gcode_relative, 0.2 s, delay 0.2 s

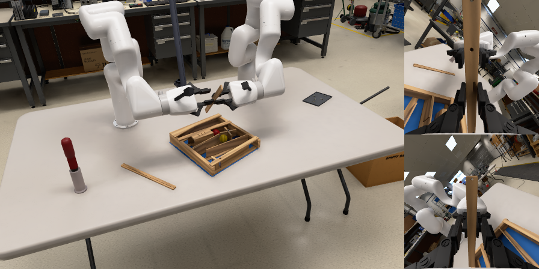R 485 -47 279, 0 100 1, 71 0 -71, 35. L 452 20 247, -1 -100 -1, -71 0 71, 19. Camera 1566 -414 833, -81 26 -53, 33 94 -4

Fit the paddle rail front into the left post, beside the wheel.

T1 G91 G1 X0.0 Y4.6 Z0.2
T2 G91 G1 X0.0 Y0.0 Z0.0 A0.0 B0.0 C0.0 S8.2
